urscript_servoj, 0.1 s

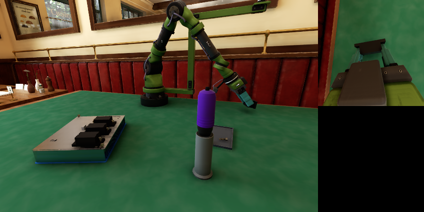R joints -58 34 34 118 -118 9 87, -3 497 52, -11 59 -80, 96 26 6, 57. Camera 831 410 283, -86 -40 -31, -40 91 -4
servoj([-1.0129, 0.5985, 0.5939, 2.0554, -2.0610, 0.1489, 1.5159])
rq_move(102)

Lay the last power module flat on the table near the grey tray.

servoj([-1.1323, 0.5361, 0.4437, 2.0573, -1.8440, 0.0835, 1.3968])
rq_move(129)
